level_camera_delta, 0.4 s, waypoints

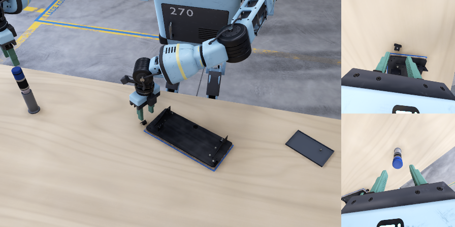R -561 696 934, 2 100 1, -68 0 73, 60. L -90 897 857, -2 100 1, 67 0 74, 44. Base. Camera 959, 0 72 69, 100 -1 0

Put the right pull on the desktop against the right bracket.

R500500500500500500500 L494503498499501498500
